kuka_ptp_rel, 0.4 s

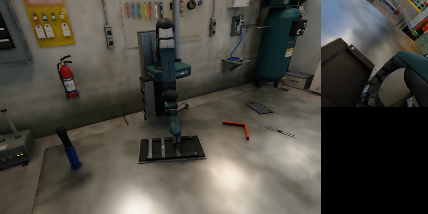R joints 22 53 100 -11 0, 624 -217 41, 2 -1 -100, 92 -38 2, 14, tips 15 27 125, 15 67 126, 6 44 74. Torso joints 645. Base. Camera 1212 -543 600, -81 35 -47, 42 91 -5

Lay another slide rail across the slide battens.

PTP_REL {A1 0.47, A2 -2.72, A3 1.32, A4 1.45, A5 -0.17}
GRIP(12.6)
SET_thumb({thumb_x -0.7, thumb_y 0.5, thumb_z -1.0})
